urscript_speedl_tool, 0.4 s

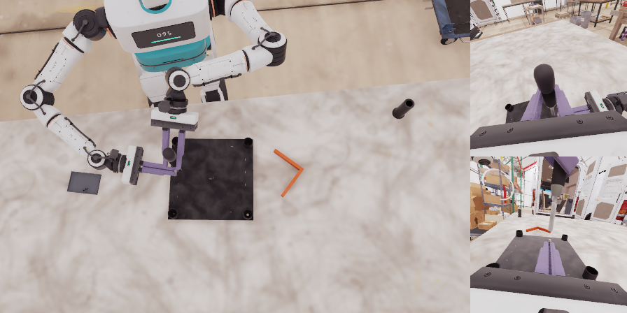R -222 1269 292, 98 14 -13, -13 1 -99, 3. L -197 1097 276, -12 57 -81, -99 1 15, 29. Base. Camera 1375, -1 96 26, 100 1 0

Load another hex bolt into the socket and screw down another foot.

speedl(in_tool([0.006, -0.002, 0.035, 0.00, 0.02, -0.01]), a=5) # right
rq_move(255) # right
speedl(in_tool([0.000, 0.000, 0.000, 0.00, 0.00, 0.00]), a=5) # left
rq_move(255) # left
set_base([0.000, 0.000, 0.000])
